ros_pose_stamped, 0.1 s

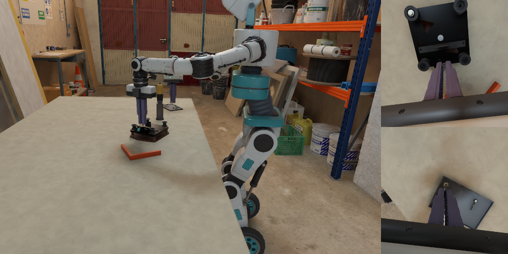R 501 -185 58, -4 19 -98, 86 -50 -13, 4. L 526 359 89, -2 -1 -100, -96 27 2, 7. Base. Camera 131 1553 491, 13 -94 -32, -99 -15 4
right_pose: {position: {x: 0.5009, y: -0.1853, z: 0.0582}, orientation: {x: -0.864, y: -0.493, z: -0.032, w: 0.094}}
right_gripper: {position: 0.0038}
left_pose: {position: {x: 0.5260, y: 0.3592, z: 0.0886}, orientation: {x: 0.602, y: -0.798, z: -0.003, w: 0.012}}
left_gripper: {position: 0.0071}
base: {forward: 0.0000, left: 0.0000, turn_left: 0.000}

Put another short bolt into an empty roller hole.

right_pose: {position: {x: 0.4762, y: -0.1445, z: 0.0676}, orientation: {x: -0.821, y: -0.540, z: -0.068, w: 0.172}}
right_gripper: {position: 0.0000}
left_pose: {position: {x: 0.5261, y: 0.3592, z: 0.0887}, orientation: {x: 0.602, y: -0.798, z: -0.003, w: 0.011}}
left_gripper: {position: 0.0221}
